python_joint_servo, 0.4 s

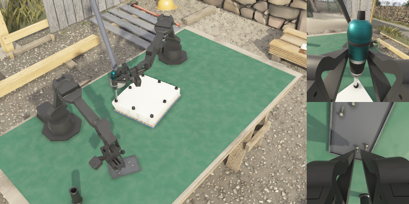R joints 0 25 93 0 62 97, 504 -468 32, 0 0 -100, 99 -12 0, 10. L joints 66 32 74 86 47 81, 176 -166 222, -41 -88 -24, -91 42 0, 31. Camera 1256 -977 1271, -51 53 -67, 73 69 -1
right.servo_j([0.004, 0.429, 1.626, 0.000, 1.090, 1.699])
right.gripper.move(0.010)
left.servo_j([1.159, 0.557, 1.285, 1.497, 0.821, 1.418])
left.gripper.move(0.031)

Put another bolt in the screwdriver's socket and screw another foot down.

right.servo_j([0.004, 0.449, 1.645, 0.000, 1.053, 1.697])
left.servo_j([1.166, 0.558, 1.310, 1.526, 0.815, 1.378])
left.gripper.move(0.027)
